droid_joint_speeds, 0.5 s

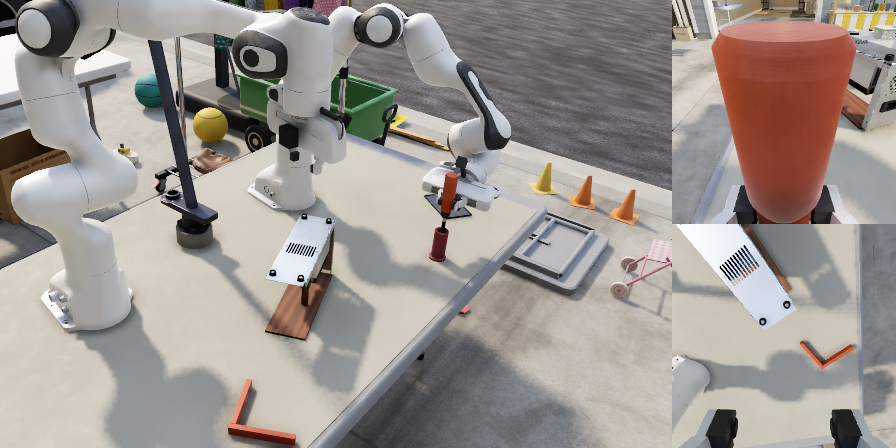R joints -13 -19 37 117 12 79 -57, 475 -120 453, 1 0 -100, 98 -22 1, 56. L joints -40 31 16 118 60 87 -148, 570 387 176, 5 -98 -17, -100 -5 0, 29. Camera 1164 -1007 1012, -48 70 -53, 80 59 6

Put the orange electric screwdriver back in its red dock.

[0.00, 0.00, 0.00, 0.00, 0.00, 0.00, 0.00, 0.31, 0.02, 0.17, -0.02, -0.06, -0.03, -0.06, -0.09, 1.00]
